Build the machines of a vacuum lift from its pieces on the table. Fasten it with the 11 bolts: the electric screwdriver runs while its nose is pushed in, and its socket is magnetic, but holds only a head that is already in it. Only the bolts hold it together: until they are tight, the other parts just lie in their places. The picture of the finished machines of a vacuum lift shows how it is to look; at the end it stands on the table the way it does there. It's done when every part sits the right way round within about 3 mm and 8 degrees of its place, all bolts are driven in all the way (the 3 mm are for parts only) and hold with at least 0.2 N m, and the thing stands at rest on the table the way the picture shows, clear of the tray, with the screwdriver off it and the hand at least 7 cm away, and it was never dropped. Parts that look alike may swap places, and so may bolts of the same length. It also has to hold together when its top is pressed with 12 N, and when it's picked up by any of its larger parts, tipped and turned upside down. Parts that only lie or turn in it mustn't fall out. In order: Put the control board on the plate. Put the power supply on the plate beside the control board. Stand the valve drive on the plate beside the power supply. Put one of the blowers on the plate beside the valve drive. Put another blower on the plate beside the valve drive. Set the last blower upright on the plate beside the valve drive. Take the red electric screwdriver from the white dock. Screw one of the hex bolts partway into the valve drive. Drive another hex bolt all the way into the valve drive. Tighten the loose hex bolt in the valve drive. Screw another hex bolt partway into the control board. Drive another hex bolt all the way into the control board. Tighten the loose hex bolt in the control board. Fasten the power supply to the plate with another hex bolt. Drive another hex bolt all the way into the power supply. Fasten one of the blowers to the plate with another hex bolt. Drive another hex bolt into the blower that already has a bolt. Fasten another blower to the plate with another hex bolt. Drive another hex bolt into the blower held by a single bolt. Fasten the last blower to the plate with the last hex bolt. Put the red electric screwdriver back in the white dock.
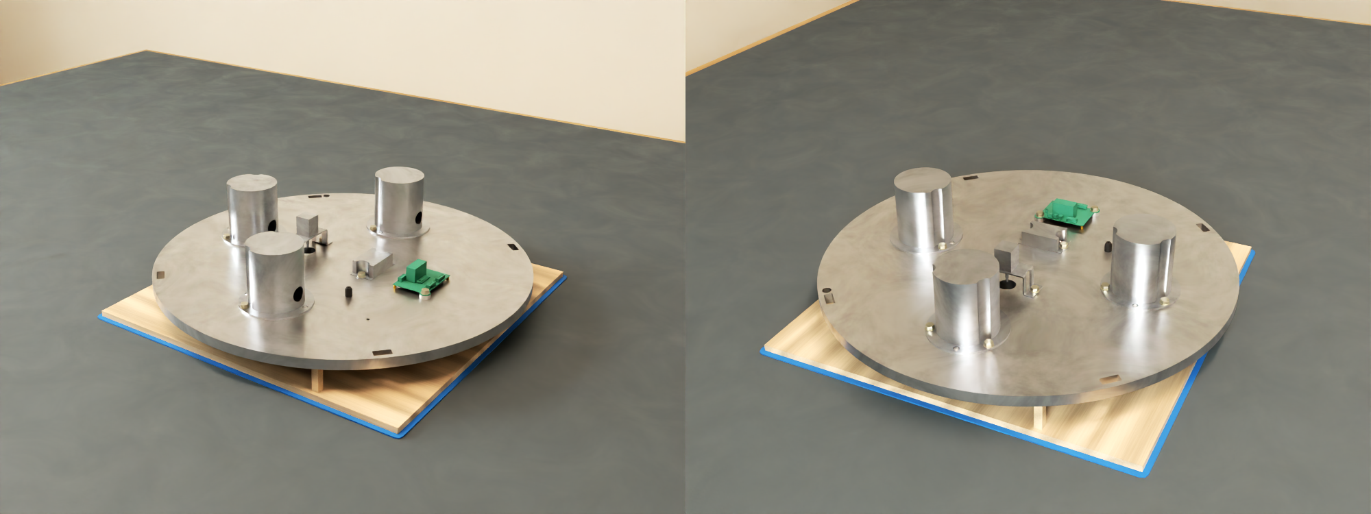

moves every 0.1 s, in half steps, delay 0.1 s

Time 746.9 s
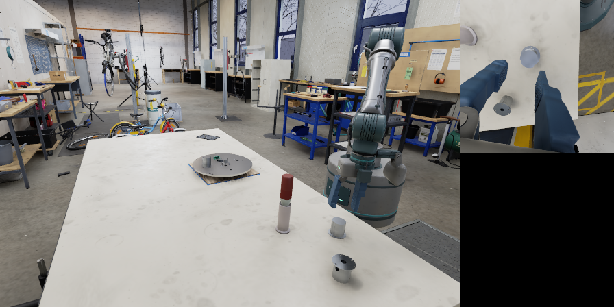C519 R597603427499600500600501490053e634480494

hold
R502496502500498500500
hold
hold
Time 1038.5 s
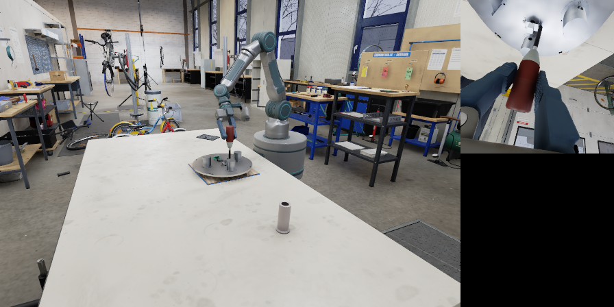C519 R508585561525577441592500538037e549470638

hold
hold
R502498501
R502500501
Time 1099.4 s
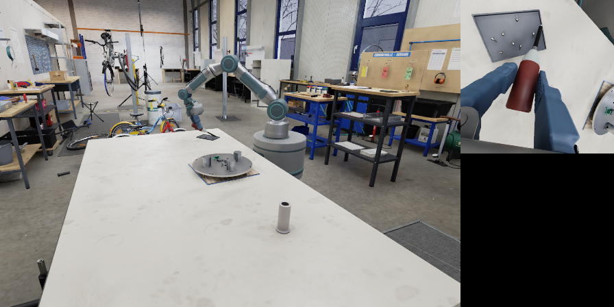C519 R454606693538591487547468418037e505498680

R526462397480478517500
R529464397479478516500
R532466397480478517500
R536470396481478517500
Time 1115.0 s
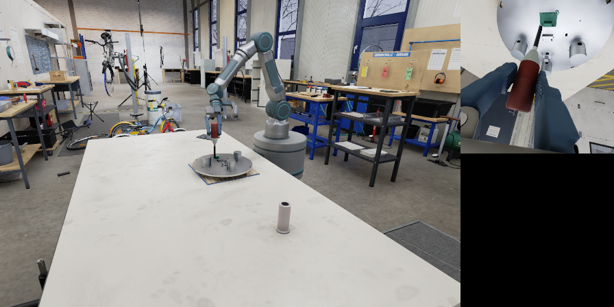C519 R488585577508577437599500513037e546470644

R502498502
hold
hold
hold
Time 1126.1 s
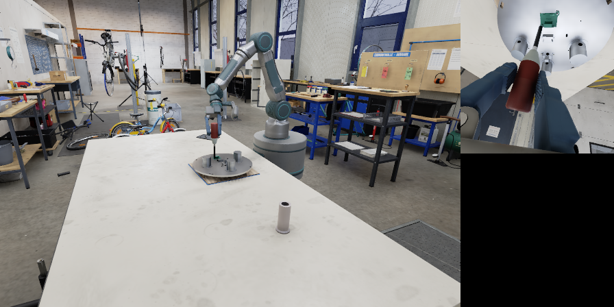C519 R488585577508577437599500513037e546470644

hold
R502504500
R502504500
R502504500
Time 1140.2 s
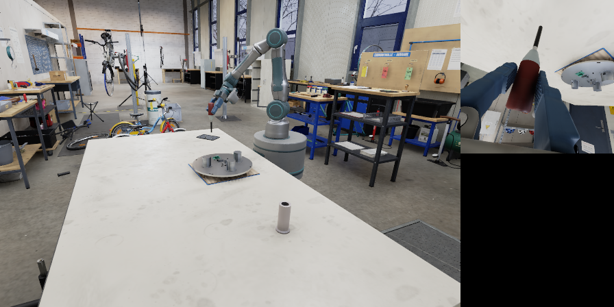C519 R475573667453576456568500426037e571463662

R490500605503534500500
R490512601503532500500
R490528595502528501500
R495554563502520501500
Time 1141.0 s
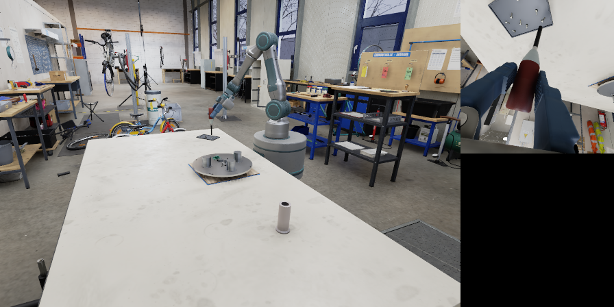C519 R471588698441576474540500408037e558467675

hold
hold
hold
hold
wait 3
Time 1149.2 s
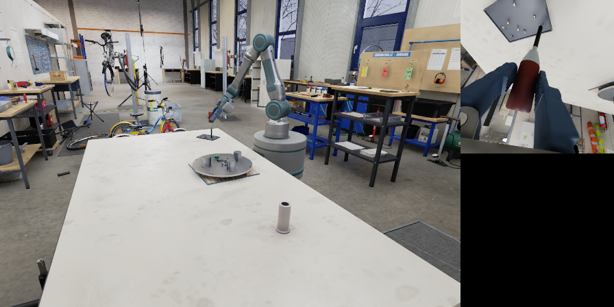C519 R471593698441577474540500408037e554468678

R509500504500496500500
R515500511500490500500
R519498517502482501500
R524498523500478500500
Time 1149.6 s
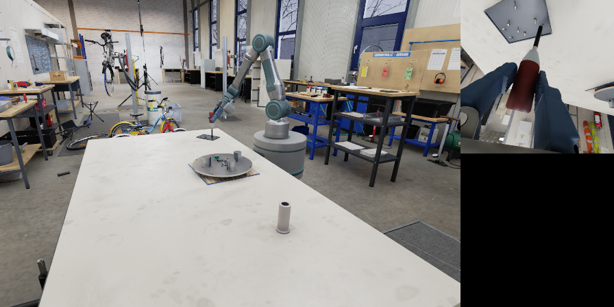C519 R474594700443577470547501412037e554469681

R527500526500478500500
R527500525501478498500
R528500523501478498500
R527500524501478498500
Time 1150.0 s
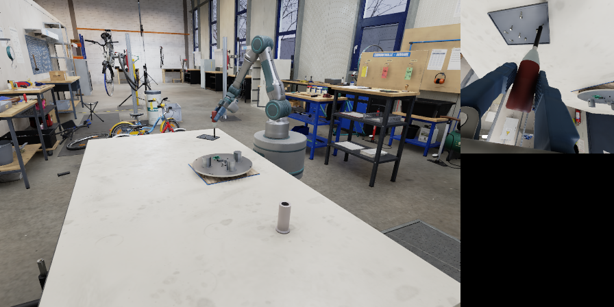C519 R479594706449576461561500421037e553471687

R526500525501478498500
R523500522501480498500
R519502515501488499500
R513502507
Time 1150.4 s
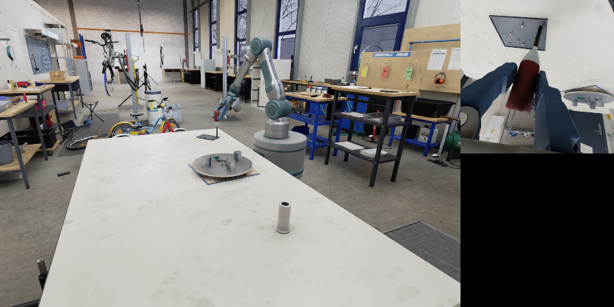C519 R483594710455577454571500430037e552472691

R510496502
R503494497503500497500
R492492494503500492500
R475490491504500479500
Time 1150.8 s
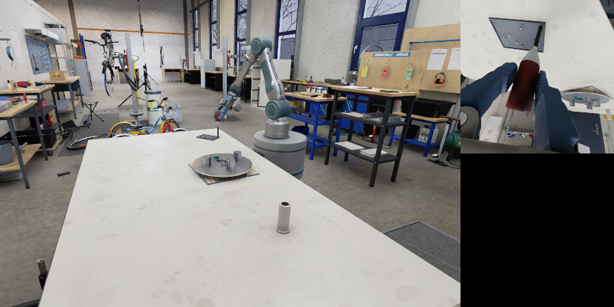C519 R484593711456578455572499430037e552472691

R453494487510500462500
R439502483516500449500
R434514481517500445500
R436524482516502445500
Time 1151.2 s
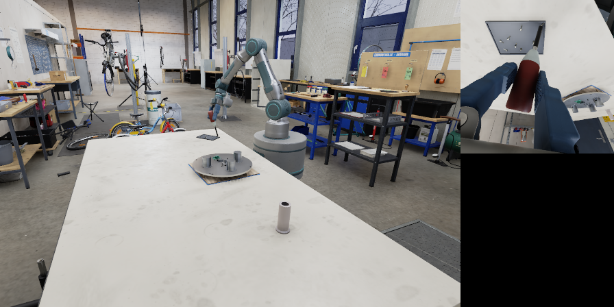C519 R473594708483591462569483430037e544474688

R439532483516502443500
R441538484517502444500
R446544485518502445500
R456542488516502449500
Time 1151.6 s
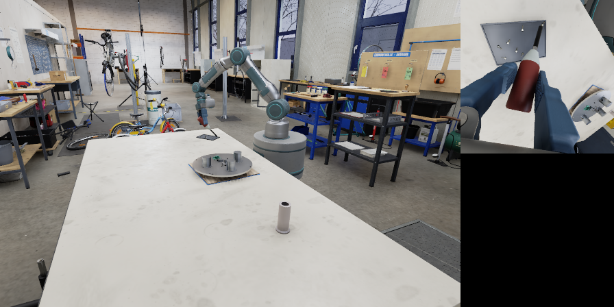C519 R460602704523593473556464426037e520487688

R469532491512500461500
R484518495507500475500
R497506498
R501498498501500498500
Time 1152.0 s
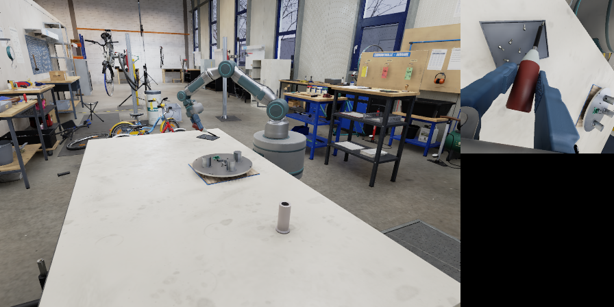C519 R453609703547586480545457422037e501506687

hold
hold
hold
hold
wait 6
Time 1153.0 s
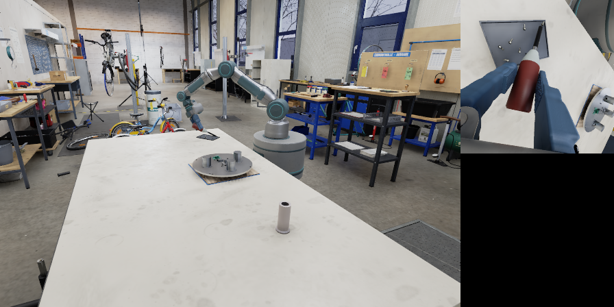C519 R453609703547586480546457422037e501506687

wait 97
R506496499
R510498500
R513498500
R514500501
R513500503
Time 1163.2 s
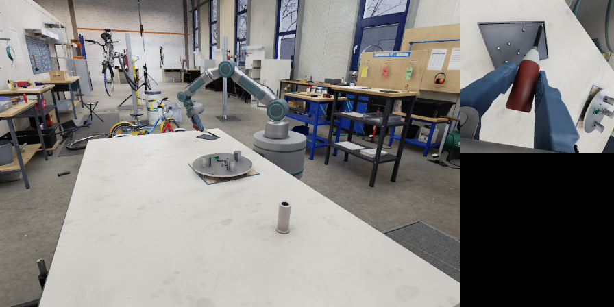C519 R455609703547586480546457422037e501506687

R509500502
R506498499
R504498498
R504498498
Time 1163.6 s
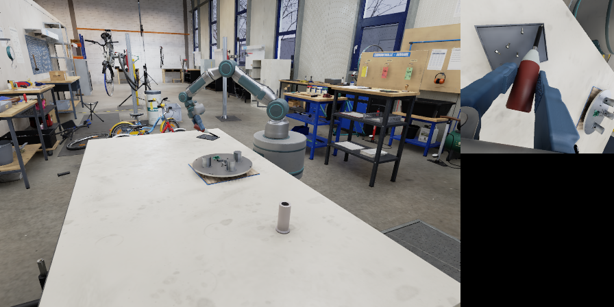C519 R456610703547586480546457422037e502505687

R504496498
hold
R506494499
R504492498
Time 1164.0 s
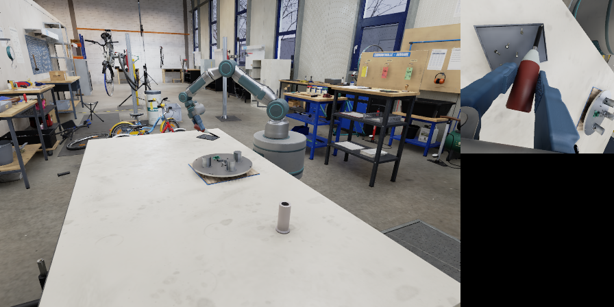C519 R457610703547586480546457422037e502505687

R501490498
R494488498
R485484496
R478482493
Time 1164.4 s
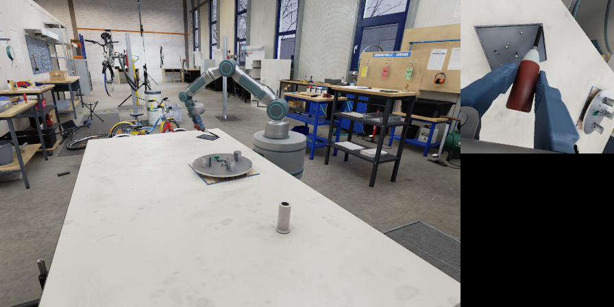C519 R456609703547586480546457422037e502505687

R476484491
R484488495
hold
hold
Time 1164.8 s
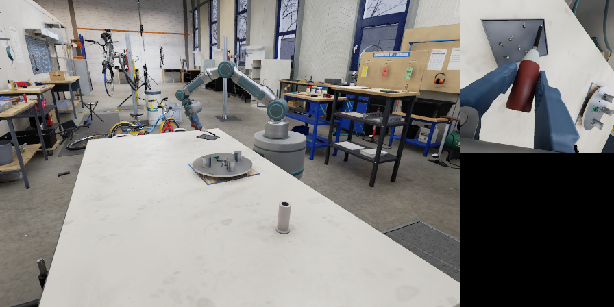C519 R451607702547586480546457422037e500507686

hold
hold
hold
hold
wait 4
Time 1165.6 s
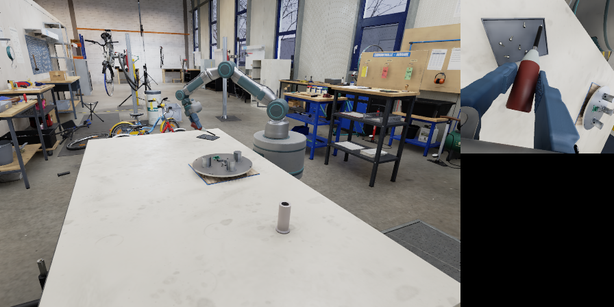C519 R451607702547586480546457422037e500507686

hold
hold
hold
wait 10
R502494497
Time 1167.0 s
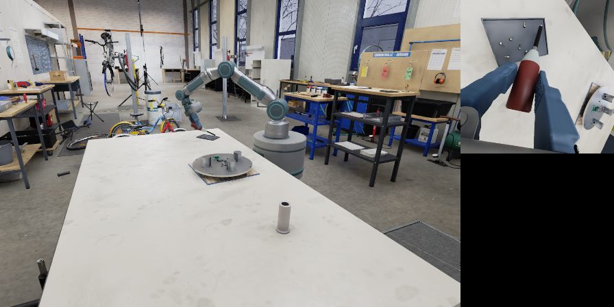C519 R451607702547586480546457422037e500507686

R507492488498496503500
R512486471495494506500
R522480444490488512500
R529474421486484517500
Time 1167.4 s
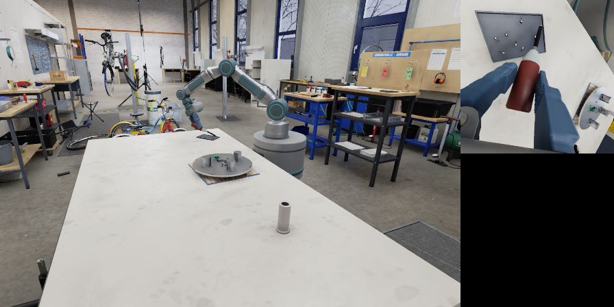C519 R453606698545587479550456425037e502504685

R533472407484482518500
R535470407482480519500
R535470408482480518500
R535466411482482519500
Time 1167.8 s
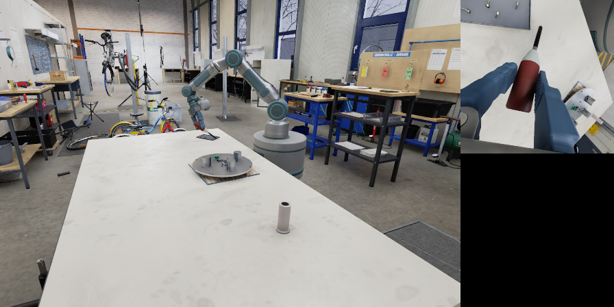C519 R460601678535590474566456439037e512491676

R536466406483482520500
R538468403482480519500
R537468403481480519500
R534466404482480520500
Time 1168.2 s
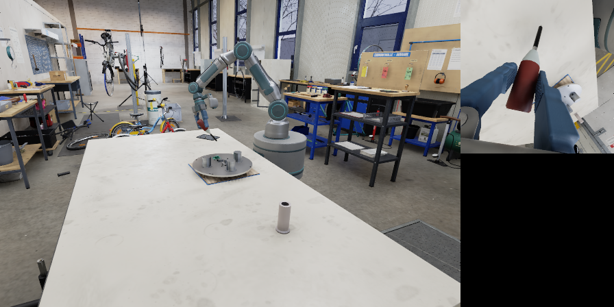C519 R468594656526591466581461457037e526478666

R536466402481480519500
R537468403481480520500
R538470404481480519500
R537470404482480519500
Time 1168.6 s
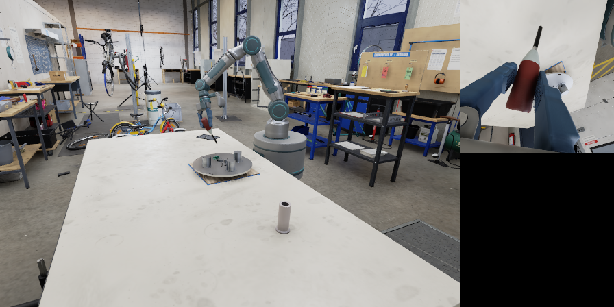C519 R475589638519589459591468473037e535473661

R535468406482480520500
R535466407481480519500
R537464408480480518500
R536464405480480519500
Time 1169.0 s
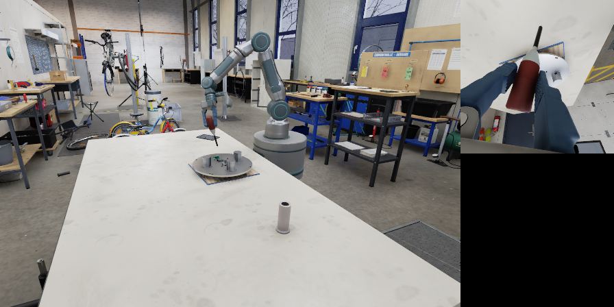C519 R482583617513586450597479490037e546469656

R539466403481480520500
R540470404483482520500
R537474409481482519500
R531482419482482516500
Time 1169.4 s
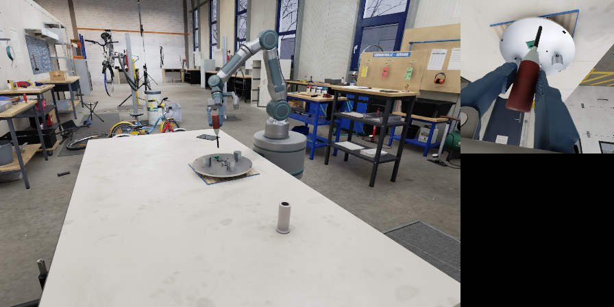C519 R490577597509581442600494506037e555466653

R516502447490490510500
R507520475496496504500
R501516494
R500504500
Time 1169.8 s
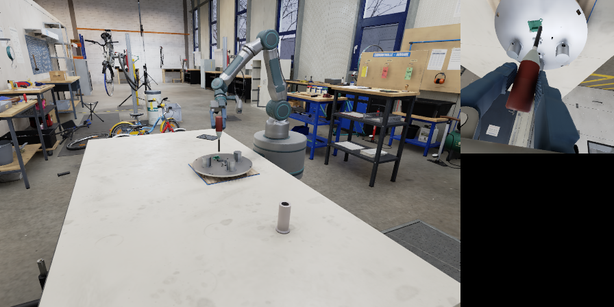C519 R493580587508577437599500513037e555466650

hold
hold
hold
hold
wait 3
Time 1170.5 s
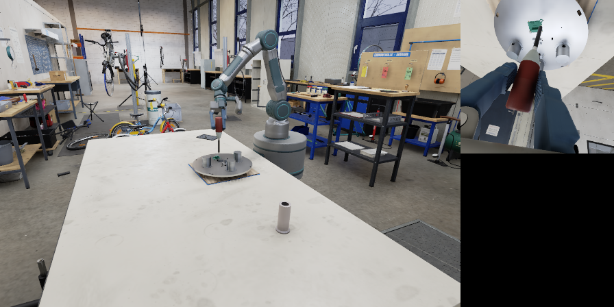C519 R493580587508577437599500513037e555466650

hold
hold
hold
hold
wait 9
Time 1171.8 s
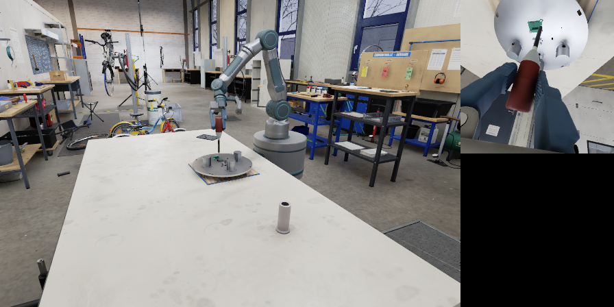C519 R493580587508577437599500513037e555466650

hold
hold
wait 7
R500498502
R493500505
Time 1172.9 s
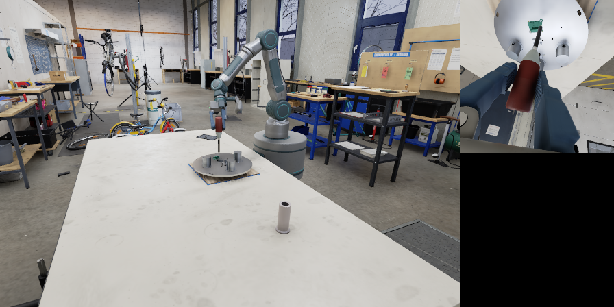C519 R493580587508577437599500513037e555466650

R489506509
R487510506
R492512503
R498510502
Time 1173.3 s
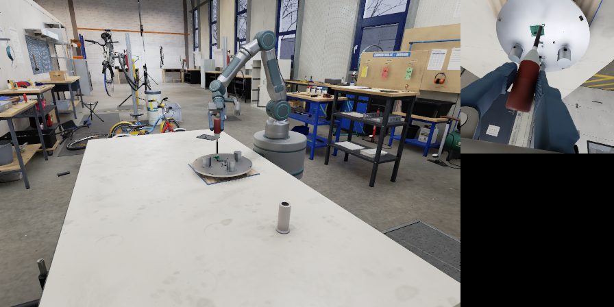C519 R491582588508577437599500513037e552467650

R504508503
R506502503
R506498501
R506496501
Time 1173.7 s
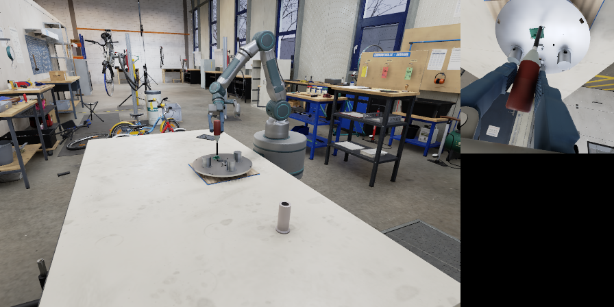C519 R491584588508577437599500513037e550468649

hold
R504498501
hold
R504496501
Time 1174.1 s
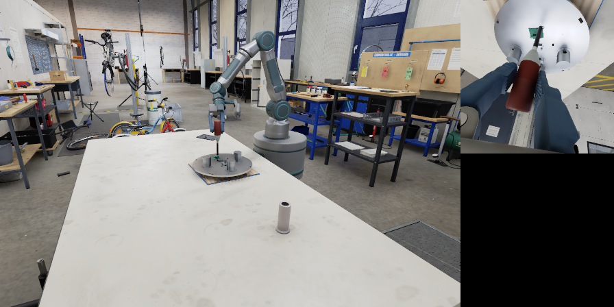C519 R491584588508577437599500513037e550468649

hold
hold
hold
R498492502
